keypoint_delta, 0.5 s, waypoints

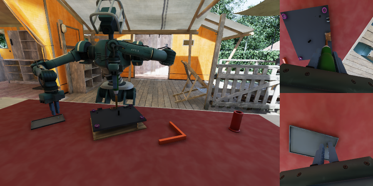R -476 333 671, 0 100 0, 40 0 92, 13. L -133 177 699, 1 100 0, -6 0 100, 34. Base. Camera 370, 1 30 95, 100 -2 0

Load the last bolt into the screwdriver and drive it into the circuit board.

R501506500500499506500499496 L500499500502500466498500534 B500500500
